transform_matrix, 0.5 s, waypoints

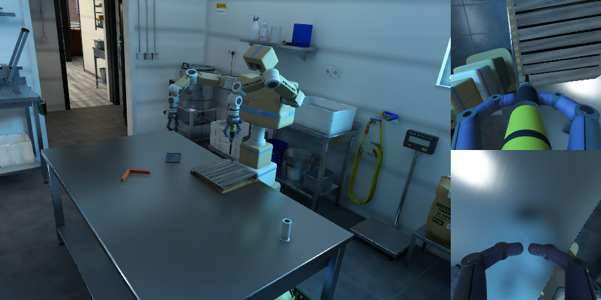R 398 -490 90, 0 1 -100, -99 -17 0, 6, tips 0 -12 130, 0 11 130. L 404 90 208, 0 1 -100, 98 -20 -1, 24, tips 0 22 130, 0 -19 130. Base. Camera 1903 1339 894, -70 -61 -37, -67 74 7
right matrix: 0.166 -0.986 -0.001 0.398 -0.986 -0.166 0.006 -0.490 -0.007 0.000 -1.000 0.090; gripper: 0.006; thumb: 0.000 -0.012 0.130; index: 0.000 0.011 0.130
left matrix: 0.198 0.980 -0.004 0.404 0.980 -0.198 0.008 0.090 0.007 -0.005 -1.000 0.208; gripper: 0.024; thumb: 0.000 0.022 0.130; index: 0.000 -0.019 0.130
base: 0.000 0.000 0.000

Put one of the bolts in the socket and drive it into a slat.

right matrix: 0.166 -0.986 -0.001 0.398 -0.986 -0.166 0.007 -0.490 -0.007 0.000 -1.000 0.090
left matrix: 0.198 0.980 -0.012 0.398 0.979 -0.198 0.040 0.092 0.037 -0.019 -0.999 0.186; gripper: 0.009; thumb: 0.000 0.002 0.118; index: 0.000 0.010 0.109
